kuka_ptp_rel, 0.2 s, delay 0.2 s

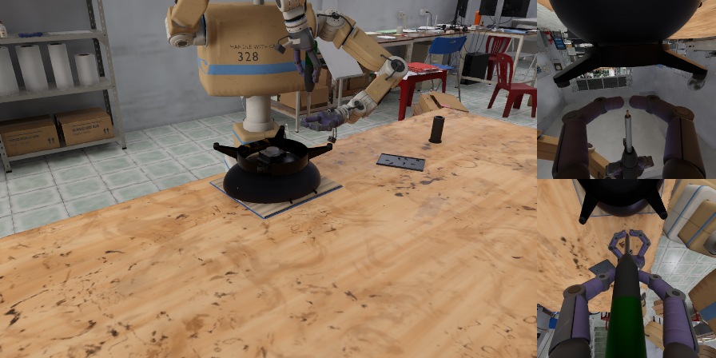R joints 128 -8 -113 64 -53 54 -16, 408 48 297, -10 34 -94, -96 -27 1, 26, tips 0 -21 146, 0 21 146. L joints 46 46 -90 107 18 10 -40, 409 42 146, 42 -91 -1, 91 42 0, 6, tips 0 12 130, 0 -11 130. Torso joints 452. Base. Camera 1518 -424 542, -86 26 -43, 30 96 0

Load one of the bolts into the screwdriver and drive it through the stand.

R: PTP_REL {A1 0.17, A2 -0.07, A3 -0.26, A4 -0.52, A5 -0.14, A6 0.40, A7 0.07}
R: GRIP(11.3)
L: PTP_REL {A1 0.06, A2 1.32, A3 -0.04, A4 0.56, A5 -0.21, A6 0.49, A7 -0.09}
L: GRIP(6.3)
